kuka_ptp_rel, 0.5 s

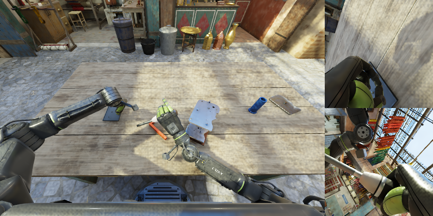R joints 9 28 -53 117 -101 -27 84, 441 8 166, 96 25 -15, -1 55 83, 0, tips 15 43 122, 21 49 125, 4 45 121, -12 47 122, -27 89 109. L joints 58 45 -70 103 36 -83 37, 512 247 49, -11 37 -92, -97 16 17, 0, tips 18 -39 106, 19 -52 108, 6 -45 63, -11 -43 56, -22 -42 51. Torso joints 377. Base. Head 0 50. Camera 99 1 581, 64 0 -77, 0 -100 0

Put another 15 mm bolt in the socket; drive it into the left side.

L: PTP_REL {A1 0.80, A2 1.08, A3 -1.11, A4 2.11, A5 2.02, A6 1.91, A7 -8.08}
L: SET_index({index_x -0.6, index_y 0.3, index_z -1.0})
